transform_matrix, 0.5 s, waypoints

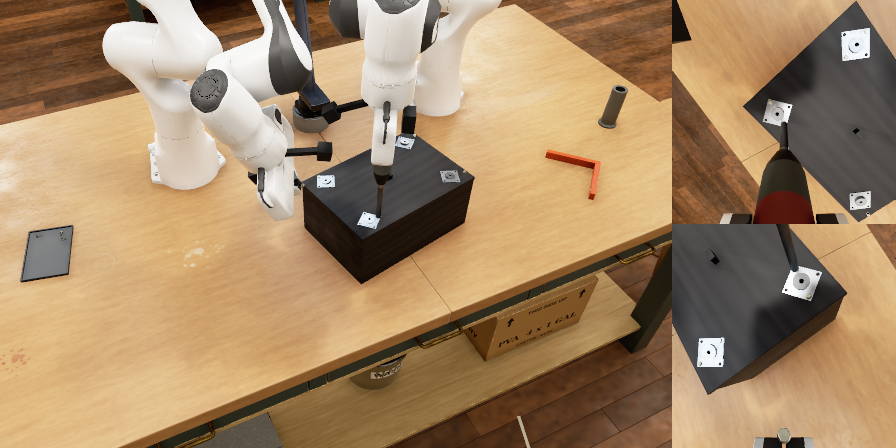R 474 -233 238, -2 47 -88, 90 -38 -22, 2. L 528 -82 318, -1 -2 -100, -86 50 0, 35. Camera 1279 -528 998, -64 30 -71, 43 91 0
right matrix: 0.439 0.898 -0.023 0.474 0.799 -0.379 0.466 -0.233 0.410 -0.223 -0.884 0.238; gripper: 0.002
left matrix: -0.503 -0.864 -0.014 0.528 -0.864 0.503 -0.020 -0.082 0.024 0.002 -1.000 0.318; gripper: 0.035

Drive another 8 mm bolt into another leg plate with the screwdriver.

right matrix: 0.442 0.897 -0.019 0.473 0.798 -0.383 0.465 -0.233 0.410 -0.221 -0.885 0.235; gripper: 0.003
left matrix: -0.503 -0.864 -0.013 0.528 -0.864 0.503 -0.023 -0.082 0.027 0.000 -1.000 0.314; gripper: 0.000
